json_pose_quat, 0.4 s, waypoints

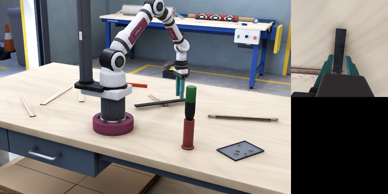R 414 -135 48, 1 0 -100, -65 -76 -1, 31. Camera -1171 -719 600, 85 42 -32, 44 -90 2
{"arm": {"position": [0.414, -0.135, 0.048], "rotation": [0.001, -0.937, 0.350, -0.005], "gripper": 0.031}}

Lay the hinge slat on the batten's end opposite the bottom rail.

{"arm": {"position": [0.399, -0.200, 0.091], "rotation": [0.032, -0.909, 0.412, -0.049]}}
